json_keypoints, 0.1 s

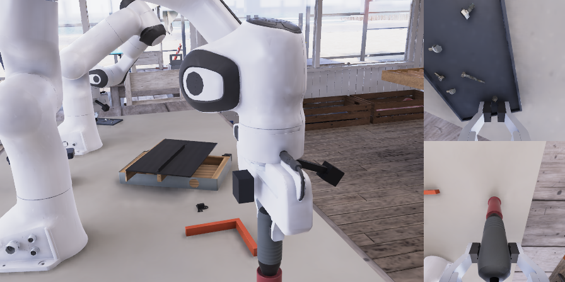R 443 -705 191, 0 0 -100, 0 -100 0, 38. L 74 748 17, 0 0 -100, -70 -71 1, 8. Camera 260 -1189 486, 19 93 -31, 98 -21 -4
{"right": {"points": [442.9, -705.7, 311.1, 442.6, -676.4, 191.2, 442.8, -734.1, 191.0]}, "left": {"points": [74.5, 748.1, 137.3, 64.1, 737.7, 17.4, 83.8, 757.6, 17.2]}}

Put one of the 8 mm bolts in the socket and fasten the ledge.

{"right": {"points": [442.8, -705.7, 311.2, 442.5, -695.4, 191.3, 442.6, -715.4, 191.2]}, "left": {"points": [73.6, 747.4, 136.5, 62.9, 736.6, 16.6, 83.2, 757.2, 16.4]}}
